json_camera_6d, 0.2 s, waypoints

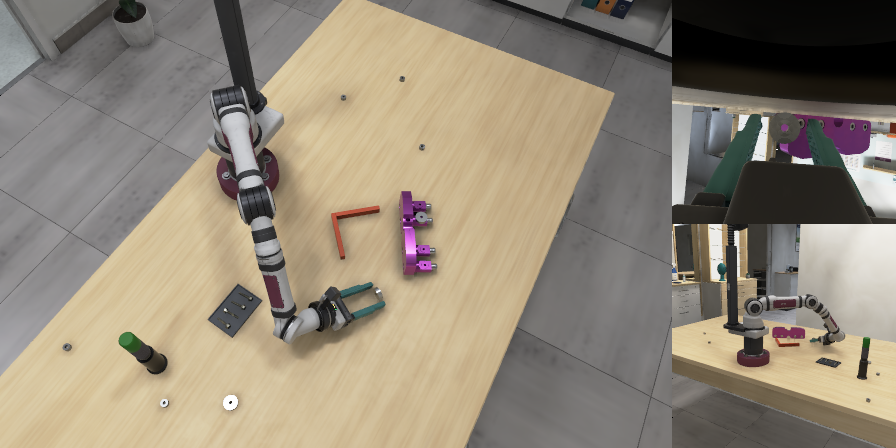R 93 176 1215, 81 -20 55, -49 -76 44, 46. Camera 1158, 0 -50 -87
{"arm": {"position": [0.093, 0.176, 1.215], "rotation": [-0.330, 0.622, 0.711, -0.488, -0.756, 0.435], "gripper": 0.046}}

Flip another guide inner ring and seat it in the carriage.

{"arm": {"position": [0.093, 0.176, 1.214], "rotation": [-0.330, 0.622, 0.710, -0.488, -0.757, 0.436], "gripper": 0.006}}
